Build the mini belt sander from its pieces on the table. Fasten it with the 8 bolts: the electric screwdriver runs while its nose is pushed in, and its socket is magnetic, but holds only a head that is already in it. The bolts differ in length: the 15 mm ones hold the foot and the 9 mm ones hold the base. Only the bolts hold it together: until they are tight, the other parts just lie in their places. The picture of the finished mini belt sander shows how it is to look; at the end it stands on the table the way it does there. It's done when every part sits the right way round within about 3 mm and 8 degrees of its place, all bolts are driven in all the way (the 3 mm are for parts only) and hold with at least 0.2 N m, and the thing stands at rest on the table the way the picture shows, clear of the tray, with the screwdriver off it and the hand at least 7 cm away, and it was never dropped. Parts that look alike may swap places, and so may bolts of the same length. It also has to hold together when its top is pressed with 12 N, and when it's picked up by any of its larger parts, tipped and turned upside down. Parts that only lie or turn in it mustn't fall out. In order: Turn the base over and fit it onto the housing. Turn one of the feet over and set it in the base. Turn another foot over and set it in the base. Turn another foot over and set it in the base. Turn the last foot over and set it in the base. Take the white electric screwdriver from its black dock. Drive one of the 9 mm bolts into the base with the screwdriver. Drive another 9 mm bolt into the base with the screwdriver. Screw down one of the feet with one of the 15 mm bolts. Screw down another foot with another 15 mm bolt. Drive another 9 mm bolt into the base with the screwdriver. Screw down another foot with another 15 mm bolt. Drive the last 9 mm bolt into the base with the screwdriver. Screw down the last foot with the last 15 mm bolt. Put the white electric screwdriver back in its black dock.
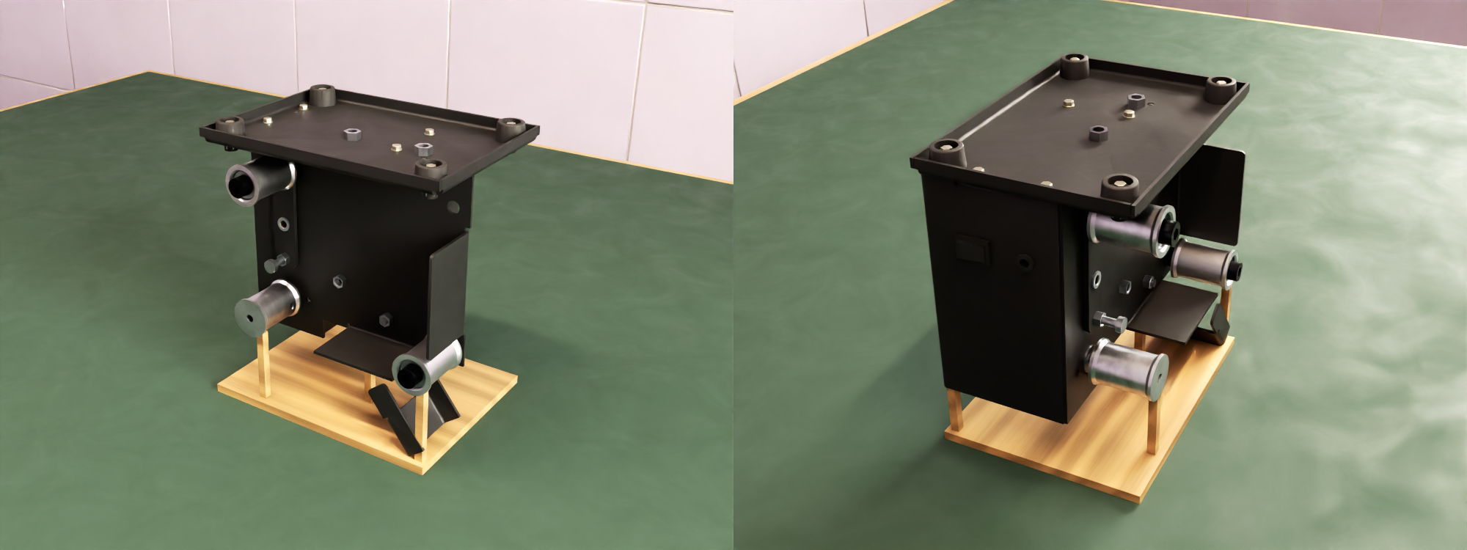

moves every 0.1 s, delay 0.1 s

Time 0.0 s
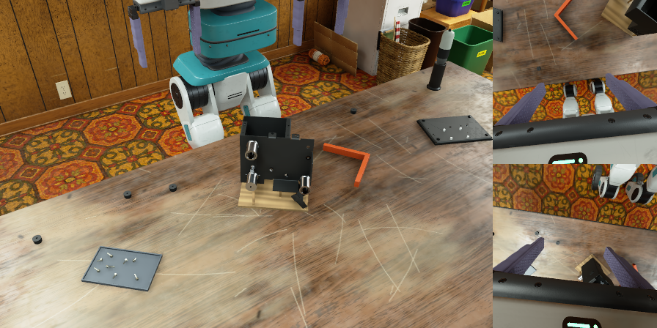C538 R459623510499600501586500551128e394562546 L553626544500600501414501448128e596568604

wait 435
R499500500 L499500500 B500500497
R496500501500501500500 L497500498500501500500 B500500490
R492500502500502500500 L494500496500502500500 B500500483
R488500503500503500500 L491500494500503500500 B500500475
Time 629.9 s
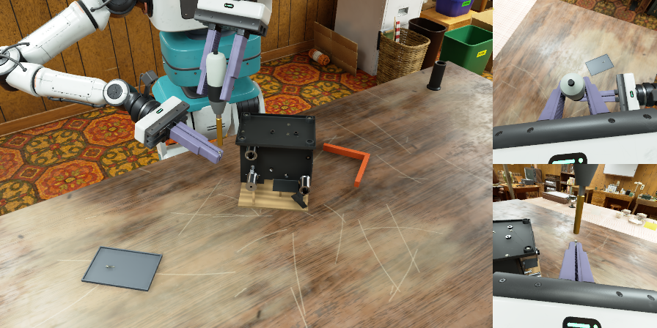C538 R491647443583526451448504415002e364625501 L489609439476582448409500542037e563575519

R500499500499500500500
R500500500
hold
hold
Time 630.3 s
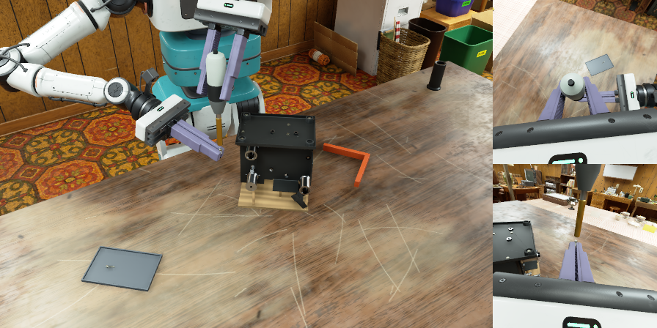C538 R491646443583525450448503415002e365625502 L489608439476582448409500542037e563575519

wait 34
L500501500
L500506500
L501508500
R500499500 L501505500
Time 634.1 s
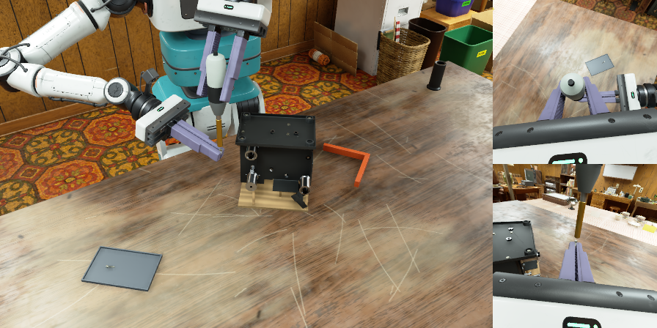C538 R491646443583525450448503415002e365625502 L489610439476582448409500542037e563577519

hold
L500500501
L500500501
hold
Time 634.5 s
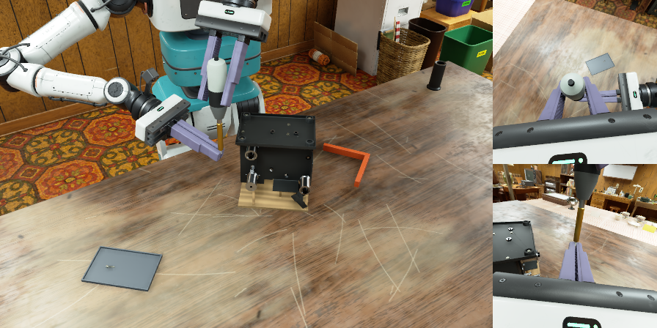C538 R491646443583525450448503415002e365625502 L490612439476582448409500542037e564577519

L500500500
L500501500
hold
L500501500
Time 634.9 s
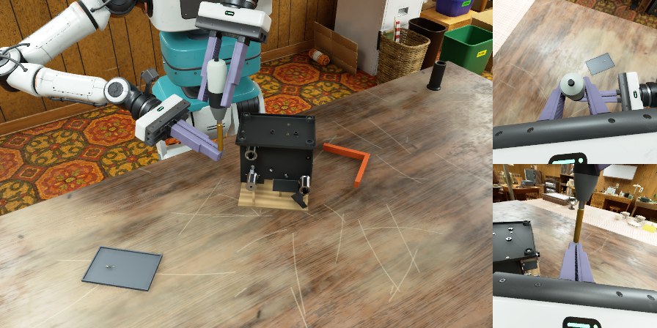C538 R491646443583525450448503415002e365625502 L490612439476582448409500542037e564577519

L500501501
hold
hold
hold
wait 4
